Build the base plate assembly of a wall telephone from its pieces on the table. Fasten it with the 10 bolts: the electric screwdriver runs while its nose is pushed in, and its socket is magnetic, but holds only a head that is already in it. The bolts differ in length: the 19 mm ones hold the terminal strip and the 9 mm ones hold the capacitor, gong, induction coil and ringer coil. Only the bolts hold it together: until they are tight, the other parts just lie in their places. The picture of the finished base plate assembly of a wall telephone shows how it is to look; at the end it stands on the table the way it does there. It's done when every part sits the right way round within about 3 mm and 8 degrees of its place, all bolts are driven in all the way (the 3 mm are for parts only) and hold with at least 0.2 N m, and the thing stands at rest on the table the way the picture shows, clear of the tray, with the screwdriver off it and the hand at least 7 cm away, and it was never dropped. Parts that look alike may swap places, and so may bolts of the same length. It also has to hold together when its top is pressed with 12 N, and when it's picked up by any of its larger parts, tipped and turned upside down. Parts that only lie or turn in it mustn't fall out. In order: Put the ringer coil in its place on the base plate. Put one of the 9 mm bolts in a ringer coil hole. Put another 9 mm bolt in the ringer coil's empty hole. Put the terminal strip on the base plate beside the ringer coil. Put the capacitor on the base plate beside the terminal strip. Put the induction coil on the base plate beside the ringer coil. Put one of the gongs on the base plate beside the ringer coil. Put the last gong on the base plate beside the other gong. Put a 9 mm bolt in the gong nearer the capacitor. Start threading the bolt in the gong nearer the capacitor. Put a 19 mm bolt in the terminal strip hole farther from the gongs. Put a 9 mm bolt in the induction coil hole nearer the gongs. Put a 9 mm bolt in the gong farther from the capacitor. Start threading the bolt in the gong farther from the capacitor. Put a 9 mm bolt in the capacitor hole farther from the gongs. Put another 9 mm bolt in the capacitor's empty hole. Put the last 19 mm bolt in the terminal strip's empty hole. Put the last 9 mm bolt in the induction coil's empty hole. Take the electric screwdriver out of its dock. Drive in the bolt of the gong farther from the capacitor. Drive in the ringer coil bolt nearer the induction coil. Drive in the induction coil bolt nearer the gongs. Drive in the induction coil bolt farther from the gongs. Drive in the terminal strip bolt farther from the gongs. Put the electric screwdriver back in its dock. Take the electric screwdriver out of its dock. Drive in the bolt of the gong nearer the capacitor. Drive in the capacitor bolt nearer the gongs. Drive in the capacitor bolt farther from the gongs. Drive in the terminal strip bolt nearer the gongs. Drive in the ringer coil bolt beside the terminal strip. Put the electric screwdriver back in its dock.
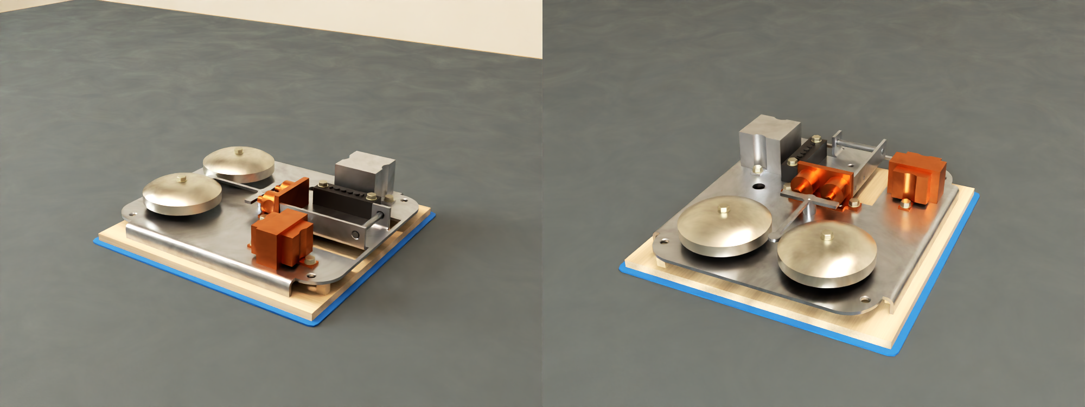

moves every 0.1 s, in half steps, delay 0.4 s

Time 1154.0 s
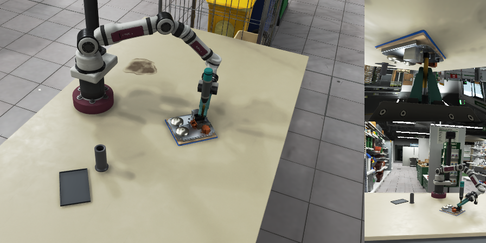C540 R538753561481551416598502479010

hold
hold
hold
hold
hold
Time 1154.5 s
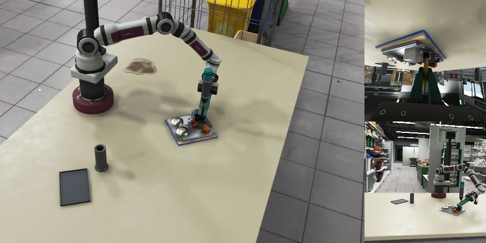C540 R538754561481551416598502479010

hold
hold
hold
hold
hold
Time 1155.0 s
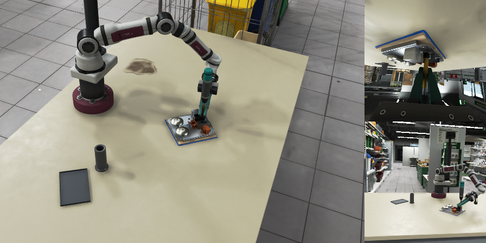C540 R538754561481551416598502479010

hold
hold
hold
hold
hold
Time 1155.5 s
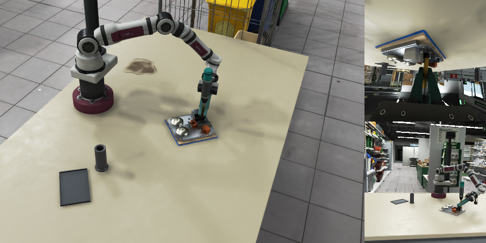C540 R538754561481551416598502479010

hold
hold
hold
hold
hold
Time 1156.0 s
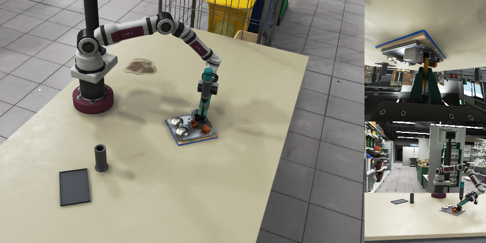C540 R538754561481551416598502479010

hold
hold
hold
hold
hold
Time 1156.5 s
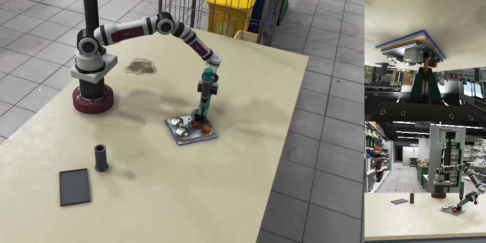C540 R538754561481551416598502479010

hold
hold
hold
hold
hold
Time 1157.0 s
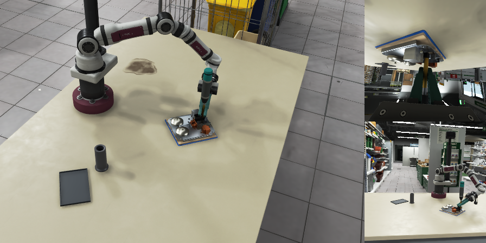C540 R538754561481551416598502479010

hold
hold
hold
hold
hold
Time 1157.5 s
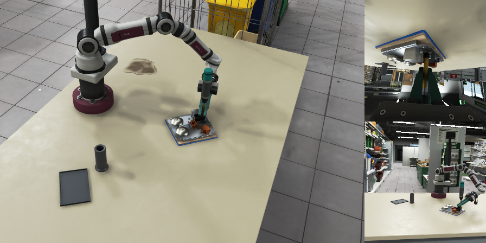C540 R538754561481551416598502479010

hold
hold
hold
hold
hold
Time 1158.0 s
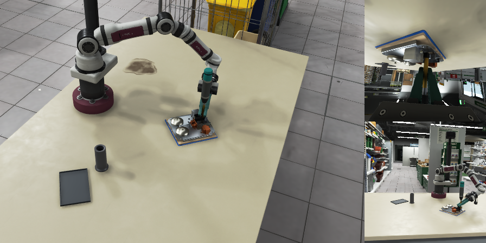C540 R538754561481551416598502479010

hold
hold
hold
hold
hold
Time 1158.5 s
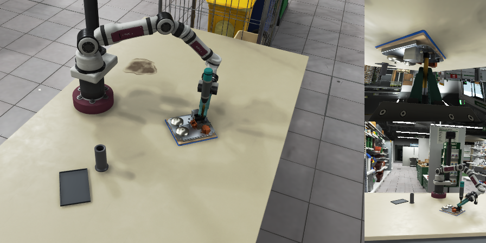C540 R538754561481551416598502479010

R502502499500500500516
hold
hold
R500500500
hold
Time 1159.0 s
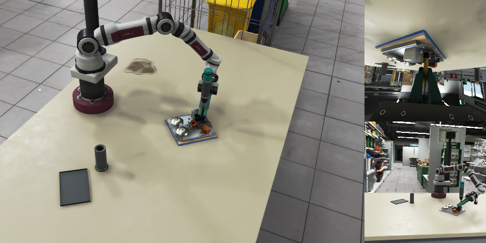C540 R538754561481551416598502479010

hold
hold
R501496506
R502490514
R504486520
